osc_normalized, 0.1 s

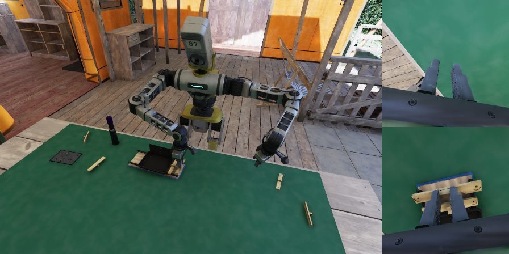R 440 -1 65, 1 1 -100, 100 -6 0, 17. L 364 398 114, -24 -11 -96, 76 -63 -12, 22. Base. Camera 1148 238 852, -78 -21 -59, -27 96 2

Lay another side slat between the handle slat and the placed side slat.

[0.000, 0.000, 0.000, 0.000, 0.000, 0.000, 1.00, -0.002, 0.139, -0.044, 0.049, -0.065, 0.145, 0.61, 0.000, 0.000, 0.000]
